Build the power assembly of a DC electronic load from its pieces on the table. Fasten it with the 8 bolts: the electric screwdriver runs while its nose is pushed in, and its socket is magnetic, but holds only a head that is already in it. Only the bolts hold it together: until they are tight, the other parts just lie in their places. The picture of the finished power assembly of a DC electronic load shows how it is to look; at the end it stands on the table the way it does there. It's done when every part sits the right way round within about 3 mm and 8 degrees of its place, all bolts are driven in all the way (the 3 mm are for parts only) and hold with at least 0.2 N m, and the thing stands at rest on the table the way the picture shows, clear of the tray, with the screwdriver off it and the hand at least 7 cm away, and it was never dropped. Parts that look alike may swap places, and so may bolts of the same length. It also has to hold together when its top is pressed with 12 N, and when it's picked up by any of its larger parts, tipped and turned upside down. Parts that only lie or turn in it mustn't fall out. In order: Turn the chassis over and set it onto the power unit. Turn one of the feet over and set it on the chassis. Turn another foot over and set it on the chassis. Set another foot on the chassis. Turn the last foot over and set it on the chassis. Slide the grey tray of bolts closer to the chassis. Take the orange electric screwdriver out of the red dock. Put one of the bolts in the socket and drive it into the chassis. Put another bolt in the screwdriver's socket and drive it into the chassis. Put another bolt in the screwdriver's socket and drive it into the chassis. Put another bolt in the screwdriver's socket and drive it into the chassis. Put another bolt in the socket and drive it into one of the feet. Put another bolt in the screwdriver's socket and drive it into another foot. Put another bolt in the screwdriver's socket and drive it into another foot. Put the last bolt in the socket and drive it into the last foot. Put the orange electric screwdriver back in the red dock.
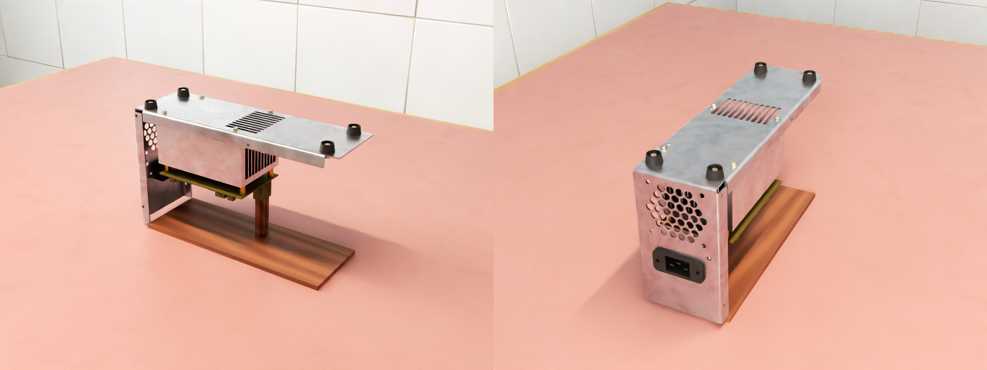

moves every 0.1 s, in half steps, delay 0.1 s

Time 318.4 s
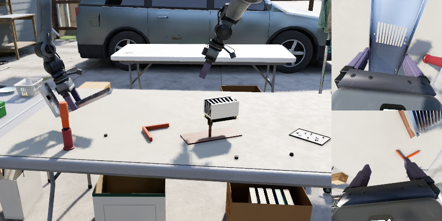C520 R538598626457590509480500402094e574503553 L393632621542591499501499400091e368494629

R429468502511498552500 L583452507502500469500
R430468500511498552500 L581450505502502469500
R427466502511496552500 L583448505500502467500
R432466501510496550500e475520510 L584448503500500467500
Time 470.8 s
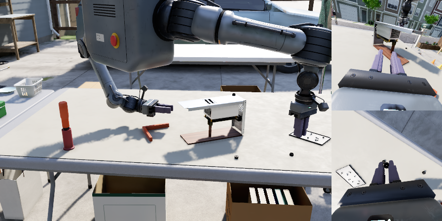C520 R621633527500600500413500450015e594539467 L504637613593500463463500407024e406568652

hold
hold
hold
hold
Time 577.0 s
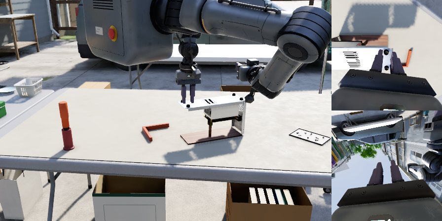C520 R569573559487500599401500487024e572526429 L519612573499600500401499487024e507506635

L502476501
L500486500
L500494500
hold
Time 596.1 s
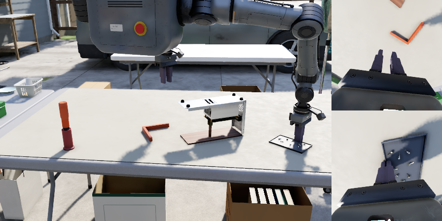C520 R638660571502600501427502432003e614530530 L497607626499600500420499440024e453502673

R451508467
R449506464
R447506464
R451508465
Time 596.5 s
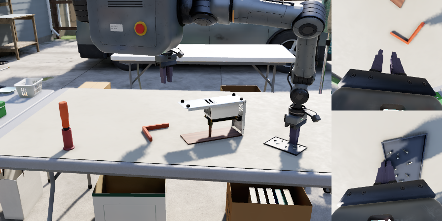C520 R630660566502600502426502432003e613528525 L497607626499600500420499440024e453502673

R453508467
R455508468
R455508468
R457506468
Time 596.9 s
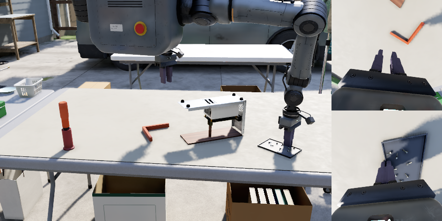C520 R624660561501600501426502433003e612526522 L497607626499600500420499440024e453502673

R460506471
R465506475
R467506477
R470506480
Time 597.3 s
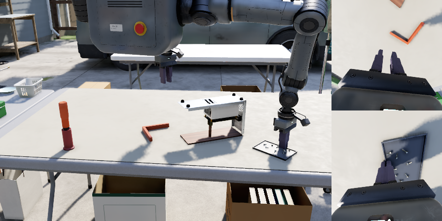C520 R617660557501600501426502432003e611525519 L497607626499600500420499440024e453502673

R474506481
R479506484
R483506485
R483506485
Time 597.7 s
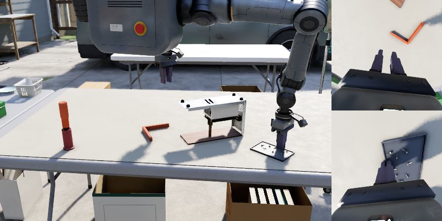C520 R615660556501600501426502432003e611524518 L497607626499600500420499440024e453502673

hold
hold
hold
hold
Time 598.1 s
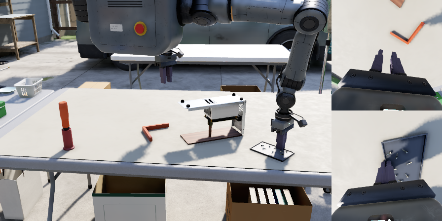C520 R614660555501600501427502432003e611524518 L497607626499600500420499440024e453502673

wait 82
R485506488497500503514
R485506488497500503509
hold
hold
hold
hold
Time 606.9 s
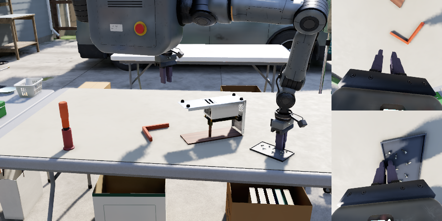C520 R613660555501600501426501432013e611524518 L496607626499600500420499440024e453502673

hold
R493502494
R493496494
R493484494
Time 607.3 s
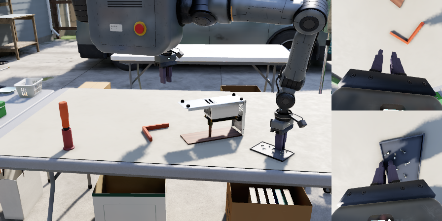C520 R613660555500600501426501432013e611524518 L496607626499600500420499440024e453502673

R495470495
R499452496
R500436500
R500432500e475472452
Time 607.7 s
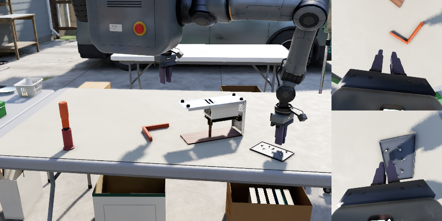C520 R613651554500600500426500432012e609520513 L496607626499600500420499440024e453502673

R500434500
R500446500
R500464500
R500482500
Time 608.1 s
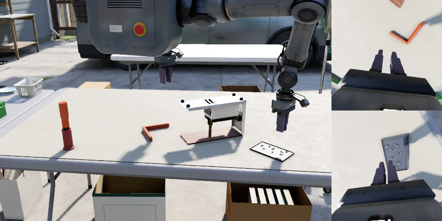C520 R613638554500600500427500432012e604514504 L496607626499600500420499440024e453502673

hold
R500498500
hold
hold
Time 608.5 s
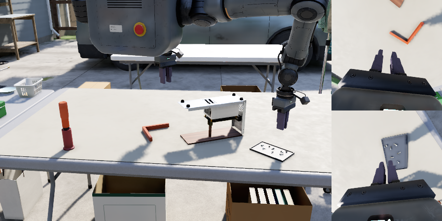C520 R613636554500600500427500432012e603513503 L496607626499600500420499440024e453502673

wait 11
B495502502
B486504505
B477507508
B469510510
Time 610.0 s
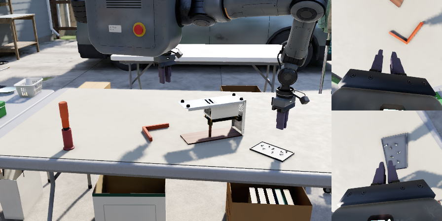C520 R611636553500600500427500432012e602513502 L494607625499600500421499439024e450502671

B461513513
R498502499 B455515516
B449516518
B444518520
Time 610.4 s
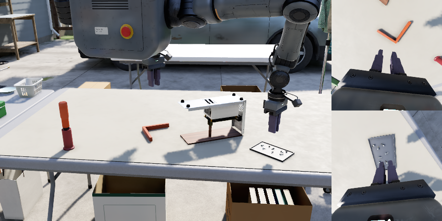C520 R598636544500600500430500428012e590513491 L478607610499600500424499435024e429502652

B440519521
B437519522
B436520523
B436520523
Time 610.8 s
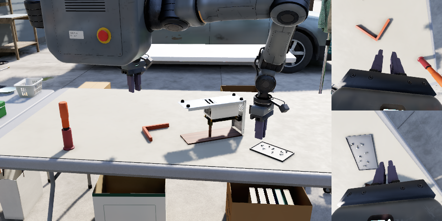C520 R583637532500600500434500424012e579513481 L459607591499600500427499431024e411502633

B437520522
B439519521
B443518520
B448516518
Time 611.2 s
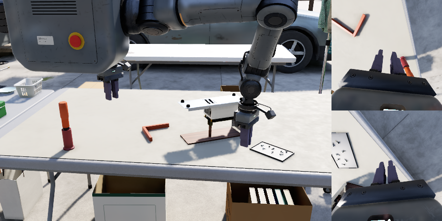C520 R566637517500600500440500420012e566513465 L439607567499600500432499426024e388502606

B454515516
B460513514
B468510512
B476508509
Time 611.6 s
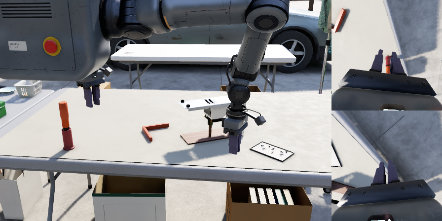C520 R554637505500600500444500417012e557513453 L424607548499600499436499423024e372502585

B484505505
hold
hold
hold
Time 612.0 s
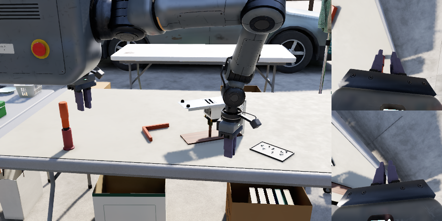C520 R550637500500600500446500416012e554513449 L420607541499600499438499422024e366502577

hold
hold
hold
hold
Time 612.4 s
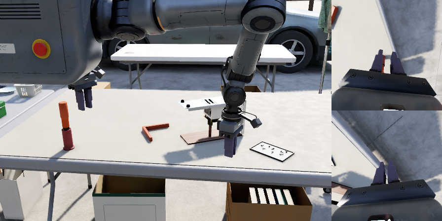C520 R551637501500600500445500416012e554513449 L420607542499600500438499422024e366502577

hold
hold
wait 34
L499500502500500500509
L492498506500496500500
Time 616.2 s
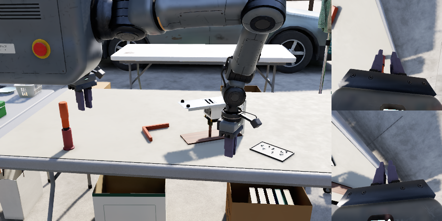C520 R551636501500600500446500416012e554513449 L420607542499600500438499422024e366502577

L482494514500490500518
L468490527500484500500
L455486538500476500526
L442482547500470500500
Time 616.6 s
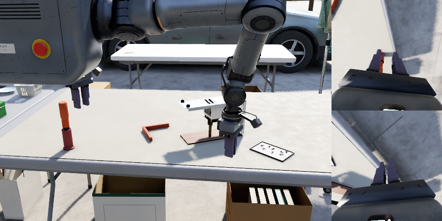C520 R551636500500600500445500416012e554513449 L415605546500600499445499416039e361502578

L435482553500466500512
L432484557500464500500
L432486555499466502500
L442494547499472502500
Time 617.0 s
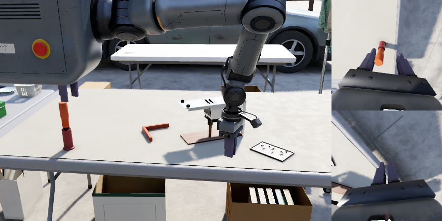C520 R551636501500600500446500416012e554513449 L400601558500600499469499405058e340499577

L455504538502476501500e450498487
L468512527502482501500
L481516516500490500500
L494516507
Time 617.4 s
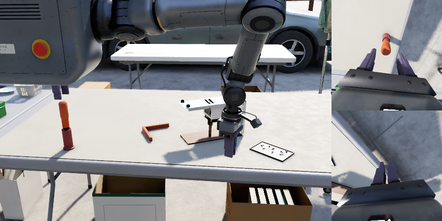C520 R551636500500600500446500416012e554513449 L391603565500600500485499401058e328499574

L501514502
hold
L500504500
hold
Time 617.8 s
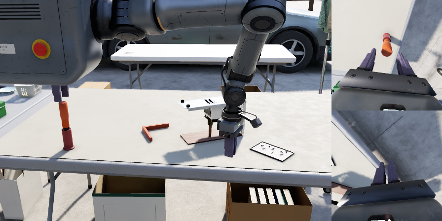C520 R551636501500600500445500416012e554513449 L391605566500600499486499401058e328501574

hold
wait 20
L500504500
L500510500
L502522501
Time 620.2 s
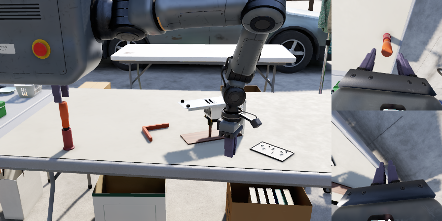C520 R551636501500600500446500416012e554513449 L391606566500600499486499401058e328502574

L502534499
L502546499
L500554500
L498554499
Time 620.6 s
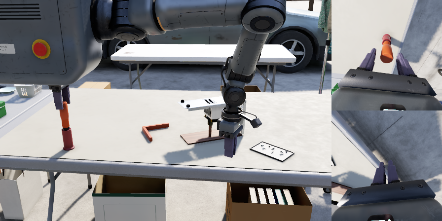C520 R551636501500600500445500416012e554513449 L392614565499600499486499401058e329507576

L498548501
L499538502
L500530500
L501520498
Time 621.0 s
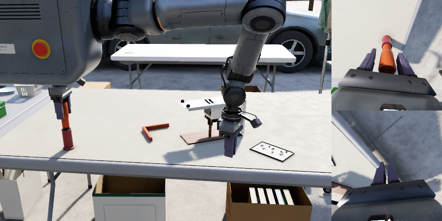C520 R551636501500600500446500416012e554513449 L391625566499600499486499401058e331515577

L501510498e508500502
hold
hold
hold
